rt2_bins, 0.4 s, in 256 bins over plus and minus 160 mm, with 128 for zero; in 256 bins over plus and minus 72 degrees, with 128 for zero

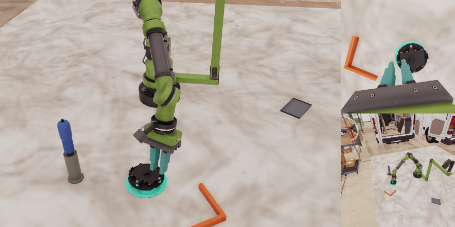R 490 78 88, 19 -9 -98, -39 -92 1, 20. Camera 1184 208 787, -80 -11 -59, -13 99 0

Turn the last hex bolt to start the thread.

0 129 128 111 135 143 131 200
